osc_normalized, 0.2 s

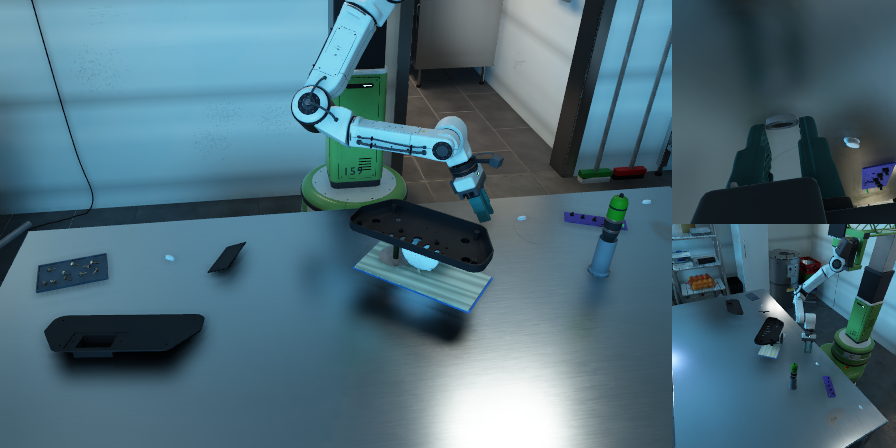R 654 208 33, 26 43 -86, -86 52 0, 24. Base. Camera 1875 -340 844, -83 12 -55, 14 99 0

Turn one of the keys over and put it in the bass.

[0.047, -0.058, 0.142, 0.001, 0.000, -0.007, 0.54, 0.000, 0.000, 0.000]
